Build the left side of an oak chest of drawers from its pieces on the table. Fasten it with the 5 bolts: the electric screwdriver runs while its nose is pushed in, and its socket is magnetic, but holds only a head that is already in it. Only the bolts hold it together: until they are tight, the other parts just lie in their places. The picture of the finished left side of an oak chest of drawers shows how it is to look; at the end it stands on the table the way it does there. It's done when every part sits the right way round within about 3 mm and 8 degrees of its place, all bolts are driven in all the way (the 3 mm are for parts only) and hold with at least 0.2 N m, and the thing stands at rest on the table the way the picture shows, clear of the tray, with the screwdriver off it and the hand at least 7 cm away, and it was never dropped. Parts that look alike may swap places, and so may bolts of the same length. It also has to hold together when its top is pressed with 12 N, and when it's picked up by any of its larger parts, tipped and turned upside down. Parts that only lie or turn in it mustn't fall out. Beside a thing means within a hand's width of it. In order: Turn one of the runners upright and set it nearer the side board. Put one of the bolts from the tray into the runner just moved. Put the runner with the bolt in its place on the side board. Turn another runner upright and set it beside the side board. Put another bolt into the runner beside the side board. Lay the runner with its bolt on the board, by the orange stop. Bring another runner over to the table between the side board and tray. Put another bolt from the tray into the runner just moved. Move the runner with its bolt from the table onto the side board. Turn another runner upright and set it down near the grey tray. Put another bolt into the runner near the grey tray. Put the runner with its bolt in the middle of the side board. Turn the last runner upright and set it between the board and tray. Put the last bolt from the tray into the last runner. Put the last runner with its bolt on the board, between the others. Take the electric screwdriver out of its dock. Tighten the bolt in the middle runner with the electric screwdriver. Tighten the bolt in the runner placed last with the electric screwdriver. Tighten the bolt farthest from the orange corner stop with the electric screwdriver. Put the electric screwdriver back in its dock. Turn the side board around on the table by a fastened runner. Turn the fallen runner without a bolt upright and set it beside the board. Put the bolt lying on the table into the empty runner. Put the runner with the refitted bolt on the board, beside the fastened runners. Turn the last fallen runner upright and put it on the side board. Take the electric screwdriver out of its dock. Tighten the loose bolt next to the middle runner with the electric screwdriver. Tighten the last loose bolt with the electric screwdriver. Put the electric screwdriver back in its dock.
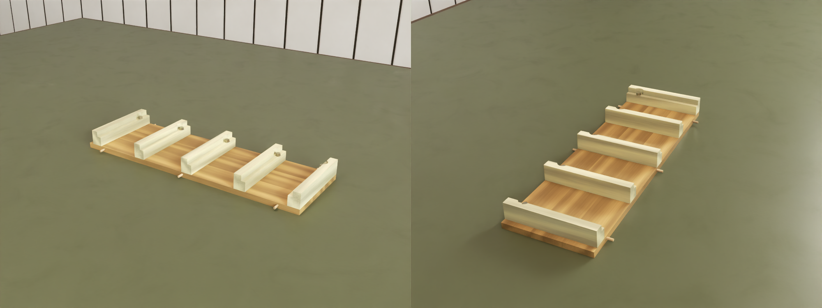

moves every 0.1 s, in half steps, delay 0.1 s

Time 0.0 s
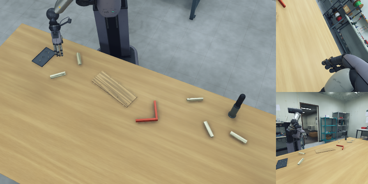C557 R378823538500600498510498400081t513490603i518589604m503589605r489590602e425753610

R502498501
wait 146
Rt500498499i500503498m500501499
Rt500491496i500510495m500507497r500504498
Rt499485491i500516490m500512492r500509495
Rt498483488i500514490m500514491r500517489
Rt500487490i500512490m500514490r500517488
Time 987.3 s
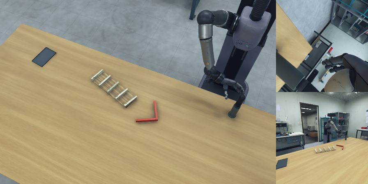C557 R631850473529535411594508534081t513489603i518589604m503589605r489590602e585772546

hold
hold
hold
hold
R503500500
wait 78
Ri500501500
Rt500495498i500506497m500504499r500501499
Rt500488494i500512493m500511494r500507496
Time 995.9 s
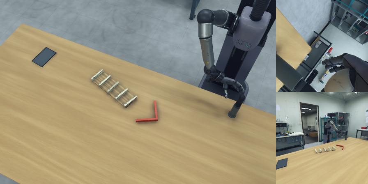C557 R631850473530535411594508534081t513489603i518589604m503590605r489590602e585772546

Rt498483490i500517489m500513492r500511494
Rt500484488i500517487m500514490r500517489
Rt500490491r500512491
Ri500506493m500507494
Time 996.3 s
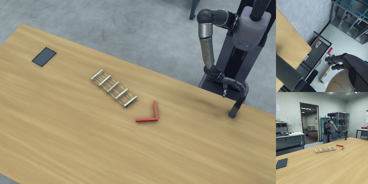C557 R631850473530535411594508534081t512470591i518607593m503606595r489606592e585772546

Rm500505496r500505496
Rr500504497
hold
hold
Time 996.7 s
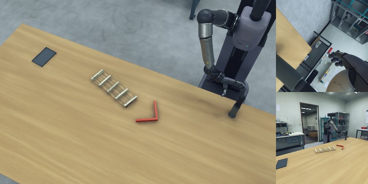C557 R631850473530535411594508534081t512469590i518610590m503610591r489611588e585772546

hold
hold
Rt500500499
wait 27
Rt500502503i500497503m500496503r500496503
Rt500509508i500488509m500488509r500488509
Rt500511509i500488509m500488509r500488509
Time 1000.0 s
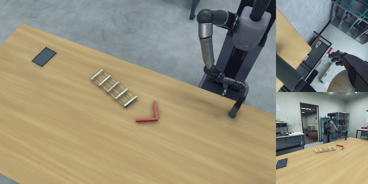C557 R631850473530535411594508534081t512470590i518609591m503609593r489609589e585772546

Rt500510507i500487509m500488508r500488508
Ri500488507m500488507r500488507
Rt500504502i500488506m500488505r500488505
Rt500504502i500487504m500488503r500489503
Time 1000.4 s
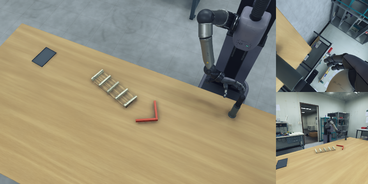C557 R631850473530535411594508534081t512481599i518592602m503593603r489593600e585772546

Rt500505503i500489502m500489501r500490501
Rt500507504i500490501m500487500r500487500
Rt500507503i500488500m500488500r500487500
Rt500512503i500489500m500488500r500487500
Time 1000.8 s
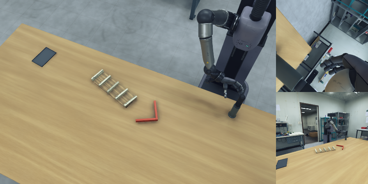C557 R631850473530535411594508534075t512489603i518576606m503576605r489576602e585772546

Rt500511502i500489500m500488500r500487500
Rt500513501i500489500m500489500r500489500
Rt500512500i500495500m500495500r500495500
Rt500510500i500496500m500496500r500497500
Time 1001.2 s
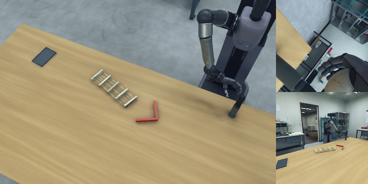C557 R631850473530535411594508534047t512504605i518563606m504563605r489563602e585772546

Rt500510500i500498500
Rt500511500
Rt500505499i500495499m500498499
Rt501514498i500491498m500495499
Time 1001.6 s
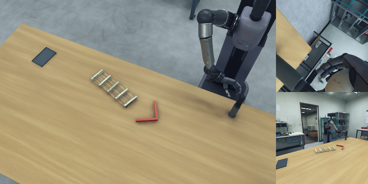C557 R631850473530535411594508534034t512514605i518561606m504561605r489562602e585772546

Rt500502500i500501500m500501500
Rm500502501
hold
hold
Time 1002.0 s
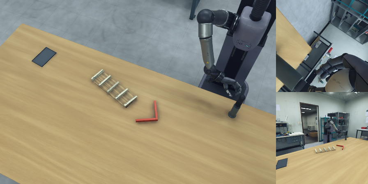C557 R631850473530535411594508534030t513518604i518560605m504561605r489562602e585772546

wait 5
R502500501502500501500
R499502502504502501500
R493508502511504498500e497500500
R485514504521506496500
R476520505532510494500e498502499
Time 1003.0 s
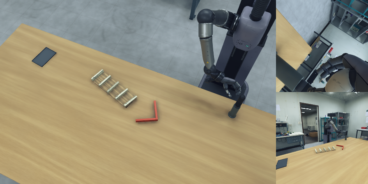C557 R630851473529538412594506534031t512517605i518561605m504561605r489562602e585772546

R468526509543514492500e500500500
R462532511552520491500e500500500
R452536514560526490500e504498498
R445536516564532491500e505498496
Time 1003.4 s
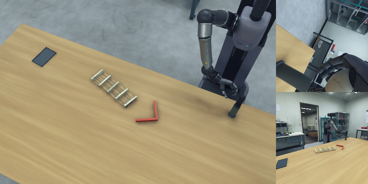C557 R623857475523561424597493524031t512517605i518561605m504561605r489562602e585772546

R438536519567538490500e505496496
R434534521570542490500e505496496
R430532523570548493500e505498496
R430530523569550494500e507498498
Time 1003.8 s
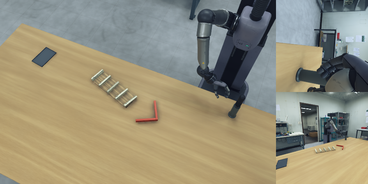C557 R614863478514582444599483501031t512517605i518561605m504561606r489562602e585771545

R430524523565552496500e507496498
R432518521560554497500e507496498
R438514519554552498500e504496498
R444510515546548499500e504498498
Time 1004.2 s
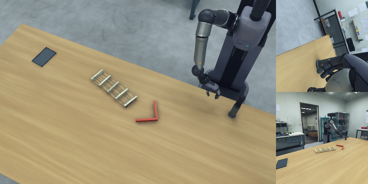C557 R600869483504597478592488463031t512517605i518561605m504561606r489561602e586771545

R452508514537542500500e504498498
R462504511529536502500e504498498
R471502508522526501500
R484500505513516502500
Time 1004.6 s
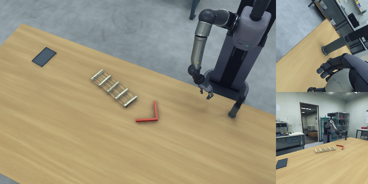C557 R593871486502600494583495445031t512517605i518561605m504561606r489561602e587770545

R493500502507508500500
hold
hold
R502498501
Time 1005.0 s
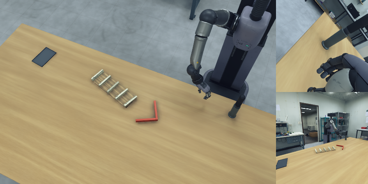C557 R591871486501600499580498440031t512517605i518561605m504561606r489561602e588770544

hold
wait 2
B501496500
B503490500
B505483500
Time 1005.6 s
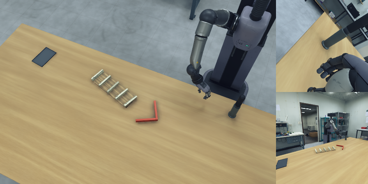C557 R590871487501600499580498440031t512517605i518561605m504561606r489561602e586770544

B506476500
B508470500
B510464500
B512457500
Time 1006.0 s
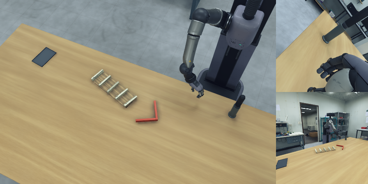C557 R574871490501600499580498440031t512517605i518561605m504561606r489561602e573770547

B513452500
B515447500
B516443500
B517439501
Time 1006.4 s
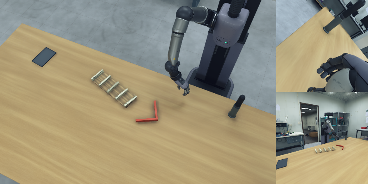C557 R553871494501600499580498440031t512517605i518561605m504561606r489561602e550770552

B517436501
B518433500
B518432500
B519431500
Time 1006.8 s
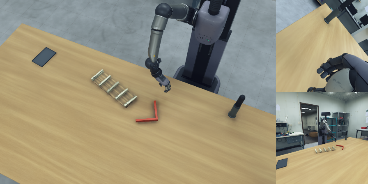C557 R524871500501600499580498440031t512517605i518561605m504561606r489561602e521770558

B519430500
B519430500
B519432500
B518434500
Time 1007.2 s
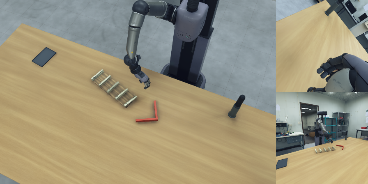C557 R490871507502600499580498440031t512517605i518561605m504561606r489561602e490770564

B518436501
B517439501
B516443500
B514448500
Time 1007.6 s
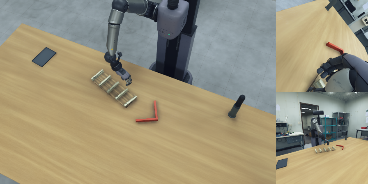C557 R463871513502600499580498440031t512517605i518561605m504561606r489561602e463770570

B513453500
B511458500
B510464500
B508470500
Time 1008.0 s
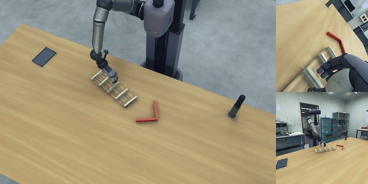C557 R446871516502600499580498440031t512517605i518561605m504561606r489561602e444770573

B506477500
B504484500
B503491500
hold
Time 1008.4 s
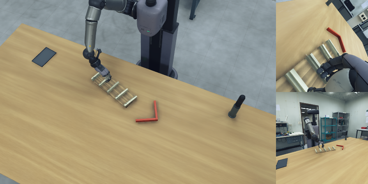C557 R440871518502600499580498440031t512517605i518561605m504561606r489561602e437770575

hold
hold
hold
hold
